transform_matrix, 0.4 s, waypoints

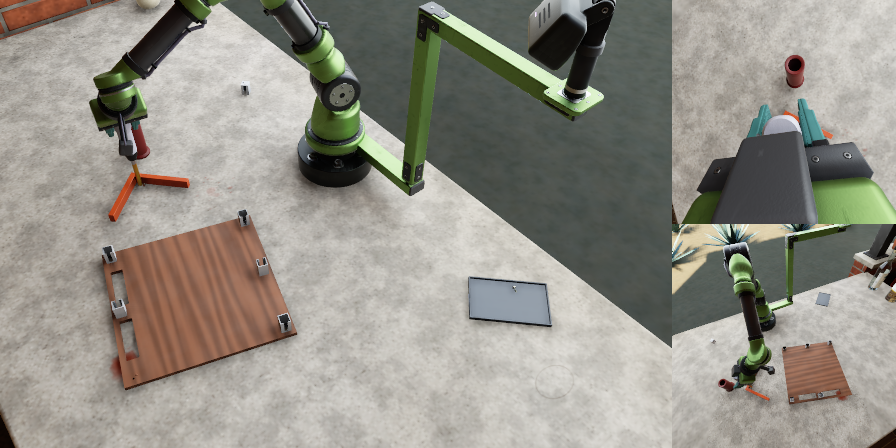R 383 -220 157, -10 -58 -81, -98 18 -1, 39. Camera 659 857 970, -41 -54 -74, -79 61 0
matrix: -0.147 -0.984 -0.097 0.383 -0.796 0.176 -0.580 -0.220 0.588 -0.008 -0.809 0.157; gripper: 0.039

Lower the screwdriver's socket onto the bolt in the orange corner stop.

matrix: -0.146 -0.984 -0.099 0.378 -0.797 0.176 -0.578 -0.212 0.586 -0.006 -0.810 0.158; gripper: 0.029
